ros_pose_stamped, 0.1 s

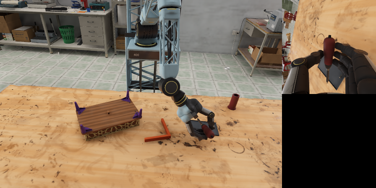R 701 322 80, 18 68 -71, 28 -72 -63, 28, tips 0 -28 176, 30 24 178, 0 24 178, -30 22 178. Camera 1359 60 702, -83 -6 -56, -8 100 2
pose: {position: {x: 0.7009, y: 0.3219, z: 0.0797}, orientation: {x: -0.919, y: -0.101, z: -0.136, w: 0.357}}
gripper: {position: 0.0285}
thumb: {thumb_x: 0.0000, thumb_y: -0.0275, thumb_z: 0.1758}
index: {index_x: 0.0303, index_y: 0.0244, index_z: 0.1781}
middle: {middle_x: 0.0000, middle_y: 0.0243, middle_z: 0.1783}
ring: {ring_x: -0.0303, ring_y: 0.0218, ring_z: 0.1778}

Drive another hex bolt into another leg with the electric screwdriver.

pose: {position: {x: 0.7011, y: 0.3212, z: 0.0825}, orientation: {x: -0.919, y: -0.100, z: -0.136, w: 0.358}}
gripper: {position: 0.0137}
thumb: {thumb_x: 0.0000, thumb_y: -0.0047, thumb_z: 0.1669}
index: {index_x: 0.0303, index_y: 0.0095, index_z: 0.1731}
middle: {middle_x: 0.0000, middle_y: 0.0121, middle_z: 0.1743}
ring: {ring_x: -0.0303, ring_y: 0.0125, ring_z: 0.1748}
